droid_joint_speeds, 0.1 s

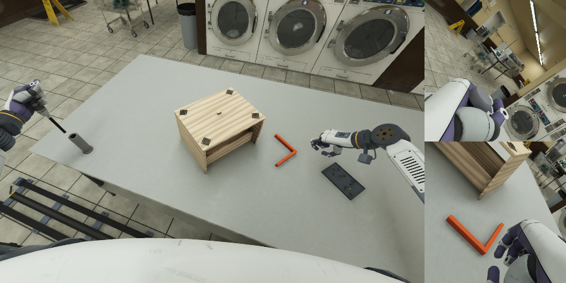R joints 20 56 -22 81 90 -60 -55, 537 -398 113, 4 3 -100, 64 77 5, 4, tips 18 33 106, 18 61 107, 6 43 74, -10 40 66, -21 39 59. L joints -4 53 21 75 132 -26 9, 578 618 337, 80 -60 0, -60 -80 0, 0, tips 34 -65 103, 20 -38 67, 5 -37 67, -9 -32 63, -22 -31 61. Torso joints 771. Base. Camera 123 7 712, 58 5 -81, 9 -100 0

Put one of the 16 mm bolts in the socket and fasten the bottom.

[-0.45, 0.09, 0.26, -0.29, 0.22, 0.32, -0.22, 0.96, 0.000, 0.000, 0.000, 0.000, 0.000, 0.000, 0.000, 0.000, 0.000, 0.000, 0.000, 0.000, 0.000, 0.000, 0.000, 0.01, 0.00, 0.00, -0.01, 0.00, -0.01, 0.00, 1.00, 0.000, 0.000, 0.000, 0.000, 0.000, 0.000, 0.000, 0.000, 0.000, 0.000, 0.000, 0.000, 0.000, 0.000, 0.000, 0.000, 0.000, 0.000, 0.00]
